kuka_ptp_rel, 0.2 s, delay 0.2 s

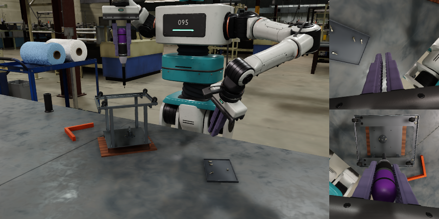R joints 139 26 -122 100 -48 79 19, 418 -117 362, -1 1 -100, 62 -78 -1, 32. L joints 79 55 -96 85 -65 82 -3, 409 255 115, -34 -38 -86, -37 -79 49, 8. Torso joints 395. Base. Camera 1268 562 459, -83 -48 -29, -50 86 0

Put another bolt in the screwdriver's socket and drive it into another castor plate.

R: PTP_REL {A1 -0.95, A2 4.57, A3 -0.78, A4 -1.82, A5 -2.80, A6 2.47, A7 -4.61}
R: GRIP(22.7)
L: PTP_REL {A1 0.05, A2 -3.80, A3 -2.80, A4 -6.24, A5 -2.65, A6 1.61, A7 11.78}
L: GRIP(8.9)
